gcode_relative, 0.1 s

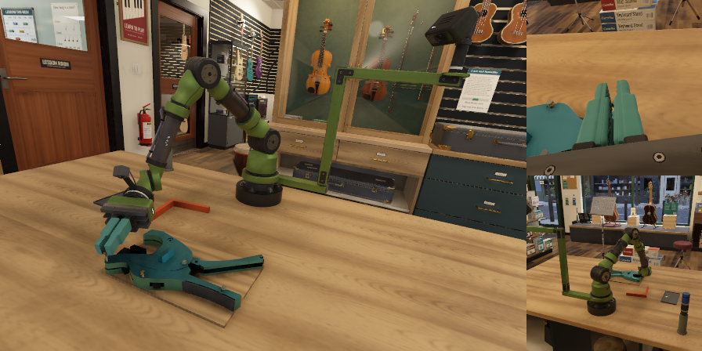R 533 -107 65, 90 33 -28, 34 -94 0, 8. Camera 854 318 388, -89 -32 -31, -37 93 9

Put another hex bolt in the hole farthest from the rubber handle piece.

G91 G1 X0.0 Y-0.1 Z-1.1 A0.0 B0.0 C0.0 S0.2
